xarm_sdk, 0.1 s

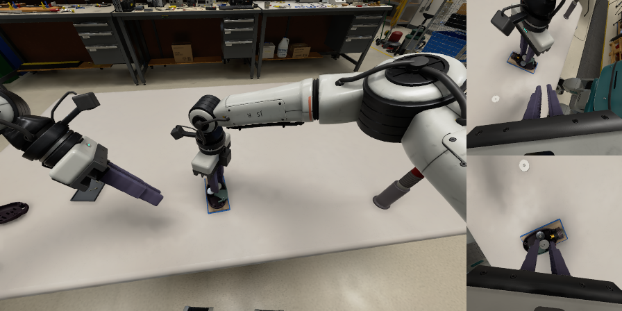R 458 63 54, 0 -1 -100, 94 -34 0, 26. L 340 181 181, -1 -58 -82, -70 -58 41, 15. Base. Head 2 47. Camera 149 3 522, 68 2 -73, 3 -100 0
right.set_servo_cartesian([457.8, 63.2, 54.4, 179.9, 0.7, 70.2])
right.set_gripper_position(172)
left.set_servo_cartesian([339.6, 181.2, 181.3, 153.1, -23.8, -39.0])
left.set_gripper_position(99)
base.move(0.0, 0.0, 0.0)
head.move(1.9, 47.2)

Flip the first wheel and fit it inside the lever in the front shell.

right.set_servo_cartesian([457.8, 63.2, 53.3, 179.9, 0.7, 70.2])
right.set_gripper_position(0)
left.set_servo_cartesian([339.5, 181.1, 181.2, 153.1, -23.8, -39.0])
